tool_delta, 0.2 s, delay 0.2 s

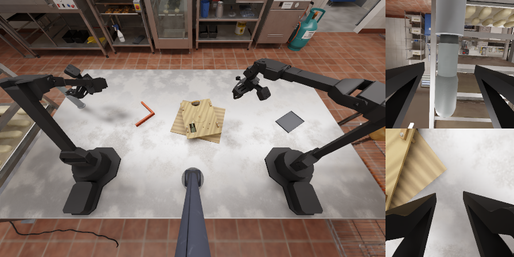R 239 510 493, -11 98 13, 77 0 64, 30. L -677 502 544, -98 18 0, 0 0 -100, 56. Head 0 60. Camera 1412, 0 87 50, 100 0 0

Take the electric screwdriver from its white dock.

R500500500500500500499 L501500500500500500489
